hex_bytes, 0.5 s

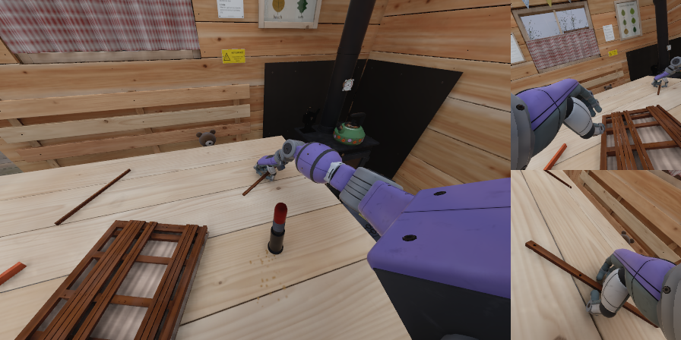R 40 515 590, -6 100 4, -79 -7 61, 12, tips 17 28 106, 18 66 108, 6 44 74, -10 40 66. L -437 281 46, 30 83 47, 19 43 -88, 22, tips 15 -29 124, 24 -65 125, 6 -65 126, -10 -40 66. Base. Head -37 39. Camera 512, 0 62 78, 100 0 0

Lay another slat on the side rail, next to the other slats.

807804822800800800FFF80886E7DE80F7A17DC8017FF7B48008027C1800800800800800800C66800800800800800800800800800800800800800800800800800
